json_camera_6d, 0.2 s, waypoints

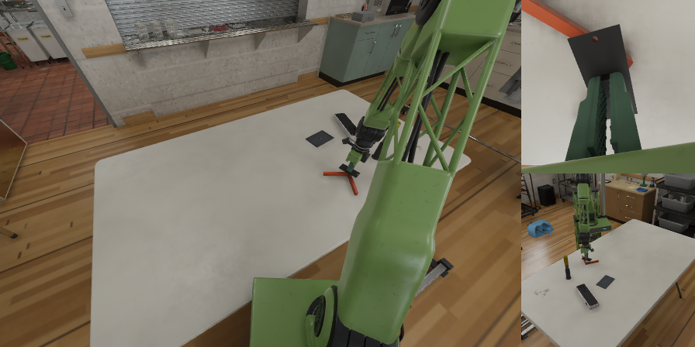R 430 -14 951, -1 67 75, 71 -52 47, 7. Base. Head 2 48. Camera 747, 0 -67 -74
{"arm": {"position": [0.430, -0.014, 0.951], "rotation": [-0.706, -0.530, 0.469, 0.708, -0.524, 0.474], "gripper": 0.007}, "base": [0.000, 0.000, 0.000], "head": [0.034, 0.836]}

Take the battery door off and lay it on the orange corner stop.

{"arm": {"position": [0.430, -0.012, 0.953], "rotation": [-0.700, -0.535, 0.473, 0.714, -0.520, 0.469], "gripper": 0.000}, "base": [0.000, 0.000, 0.000], "head": [0.034, 0.836]}
